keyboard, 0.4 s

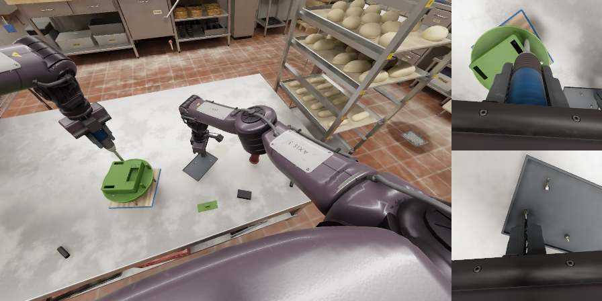R -106 661 472, 0 100 0, -18 0 -98, 2. L -415 444 373, 0 100 0, 60 0 80, 34. Base. Head -18 53. Camera 676, 0 80 60, 100 0 0

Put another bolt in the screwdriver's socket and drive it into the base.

R> x1 L> d2 f1 w2 x34
